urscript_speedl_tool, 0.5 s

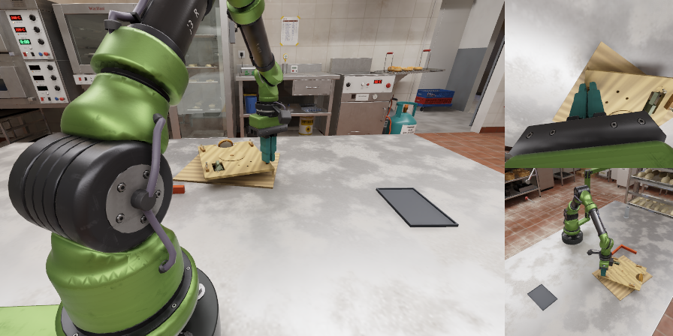R 42 255 616, 1 100 0, -84 1 -54, 6. Camera 314, -1 43 90, 100 1 0

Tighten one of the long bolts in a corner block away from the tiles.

speedl(in_tool([-0.004, 0.008, 0.002, 0.00, 0.00, 1.43]), a=5)
rq_move(238)
